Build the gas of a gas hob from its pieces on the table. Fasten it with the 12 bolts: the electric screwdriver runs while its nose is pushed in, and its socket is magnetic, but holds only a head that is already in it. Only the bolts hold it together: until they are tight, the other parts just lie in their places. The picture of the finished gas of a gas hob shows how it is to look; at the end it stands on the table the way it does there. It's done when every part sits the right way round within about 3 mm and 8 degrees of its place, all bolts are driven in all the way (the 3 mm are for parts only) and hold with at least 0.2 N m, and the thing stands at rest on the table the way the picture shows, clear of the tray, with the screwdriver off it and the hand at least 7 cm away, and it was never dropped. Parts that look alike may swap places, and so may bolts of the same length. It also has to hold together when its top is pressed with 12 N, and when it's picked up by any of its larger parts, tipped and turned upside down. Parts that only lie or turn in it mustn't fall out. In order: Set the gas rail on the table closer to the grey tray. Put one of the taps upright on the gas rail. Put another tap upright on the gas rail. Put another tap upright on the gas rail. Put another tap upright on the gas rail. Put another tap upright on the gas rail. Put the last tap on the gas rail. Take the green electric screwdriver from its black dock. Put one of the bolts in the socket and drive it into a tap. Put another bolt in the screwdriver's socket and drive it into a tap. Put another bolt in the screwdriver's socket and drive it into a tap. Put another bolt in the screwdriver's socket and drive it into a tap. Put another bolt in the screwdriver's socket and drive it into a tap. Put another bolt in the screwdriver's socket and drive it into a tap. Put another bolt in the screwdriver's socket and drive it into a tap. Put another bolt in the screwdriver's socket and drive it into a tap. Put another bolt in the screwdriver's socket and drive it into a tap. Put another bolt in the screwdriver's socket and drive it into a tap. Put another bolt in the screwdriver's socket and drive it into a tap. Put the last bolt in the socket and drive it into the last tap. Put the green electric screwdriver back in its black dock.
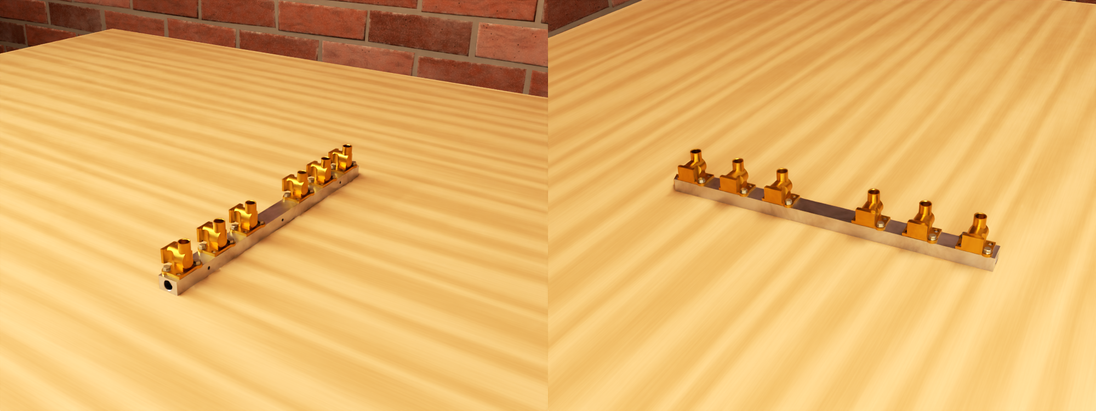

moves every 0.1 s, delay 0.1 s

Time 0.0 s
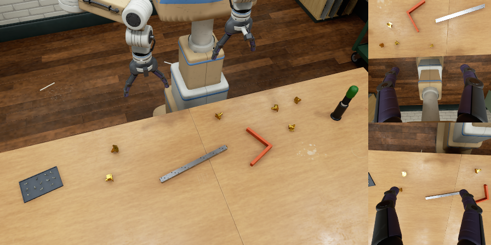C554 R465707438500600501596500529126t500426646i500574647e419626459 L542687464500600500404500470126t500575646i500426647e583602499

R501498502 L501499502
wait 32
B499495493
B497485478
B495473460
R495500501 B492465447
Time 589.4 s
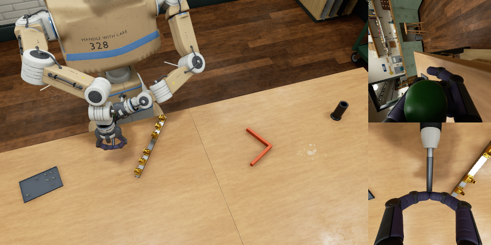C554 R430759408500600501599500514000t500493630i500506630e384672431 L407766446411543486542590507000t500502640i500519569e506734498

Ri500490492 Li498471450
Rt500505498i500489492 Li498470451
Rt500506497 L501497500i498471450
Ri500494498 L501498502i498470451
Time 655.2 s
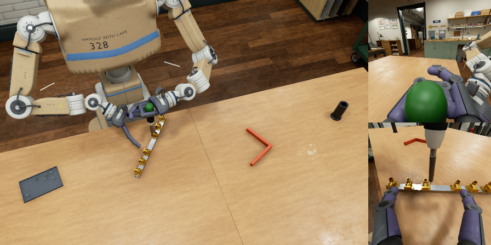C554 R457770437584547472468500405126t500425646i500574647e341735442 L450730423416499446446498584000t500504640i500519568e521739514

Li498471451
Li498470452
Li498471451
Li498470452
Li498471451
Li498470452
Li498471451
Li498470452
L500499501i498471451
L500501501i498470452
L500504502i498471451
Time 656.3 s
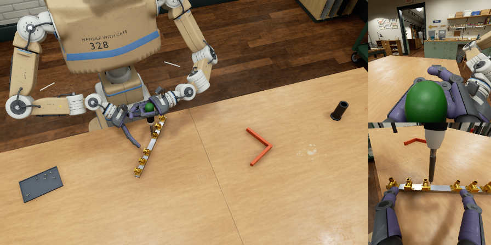C554 R457770437584546472468500405126t500425646i500574647e341735442 L450730423416499446446498584000t500504640i500519568e521739514

L500507502i498470452
L500508501i498471451
L500507501i498470452
L500505502i498471451
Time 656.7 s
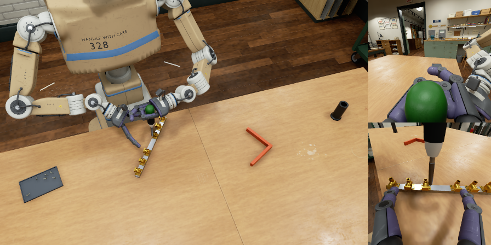C554 R457770437584547472468500405126t500425646i500574647e341735442 L450734423416499446446498584000t500504640i500519568e521740515

L500503502i498470452
L500501502i498471451
Li498470452
Li498471451
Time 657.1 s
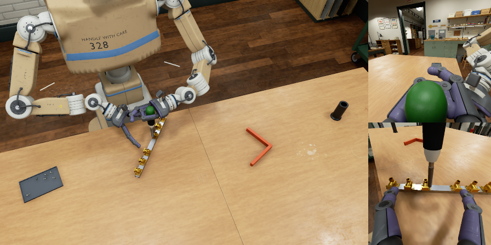C554 R457770437584547472468500405126t500425646i500574647e341735442 L450735423416499446446498584000t500504640i500519568e521741516

Li498470452
Li498471451
Li498470452
Li498471451
Li498470452
Li498471451
Li498470452
Li498471451
Li498470452
Li498471451
Li498470452
Li498471451
Li498470452
Li498471451
Li498470452
Li498471451
Li498470452
Li498471451
Li498470452
Li498471451
Li498470452
Li498471451
Li498470452
L500499502i498471451
Li498470452
L500500502i498471451
L499500501i498470452
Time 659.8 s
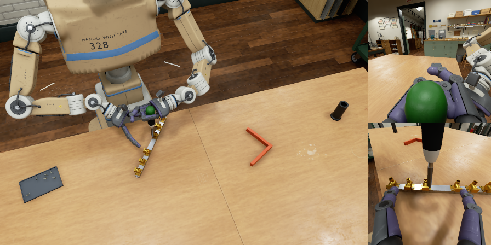C554 R457770437584547472468500405126t500425646i500574647e341735442 L450735423416499446446498584000t500504640i500519568e521741516

L499501501i498471451
L500501501i498470452
Li498471451
Li498470452
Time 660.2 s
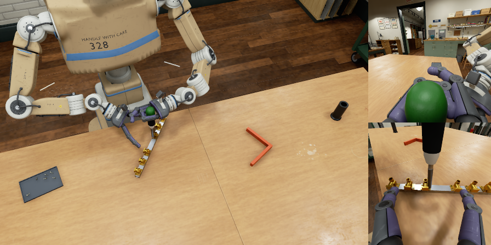C554 R457770437584547472468500405126t500425646i500574647e341735442 L450737423416499446446498584000t500504640i500519568e521741516

Li498471451
Li498470452
Li498471451
Li498470452
L499499501i498471451
L499500501i498470452
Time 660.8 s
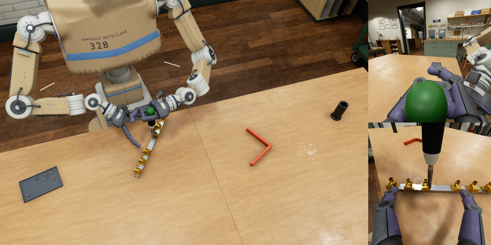C554 R457770437584547472468500405126t500425646i500574647e341735442 L450737423416499446446498584000t500504640i500519568e521741516

L499501501i498471451
L500501501i498470452
L500502501i498471451
L499503502i498470452
L499503502i498471451
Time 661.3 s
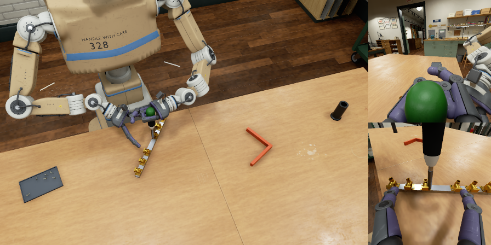C554 R456770437584546472468500405126t500425646i500574647e341735442 L450737423416499446446498584000t500504640i500519568e520741516

L500503502501500500500i498470452
L500503501i498471451
Li498470452
Li498471451
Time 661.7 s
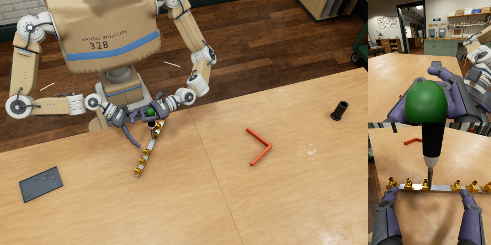C554 R456770437584546472468500405126t500425646i500574647e341735443 L450738423416500446446498584000t500504640i500519568e520741516

L500503502i498470452
Li498471451
Li498470452
Li498471451
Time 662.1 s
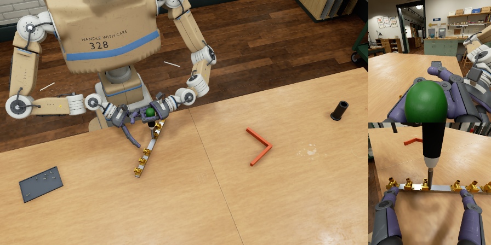C554 R456770437584546472468500405126t500425646i500574647e341735442 L450738423416501446446498584000t500504640i500519568e520741516

Li498470452
Li498471451
L500503502i498470452
Li498471451
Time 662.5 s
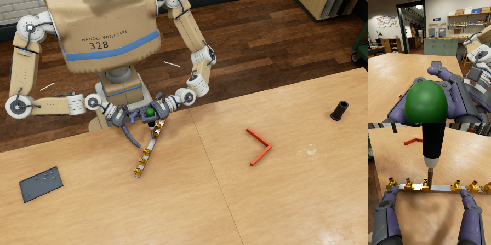C554 R456770437584546472468500405126t500425646i500574647e341735442 L450738423416501446446498584000t500504640i500519568e520741516

Li498470452
Li498471451
Li498470452
Li498471451
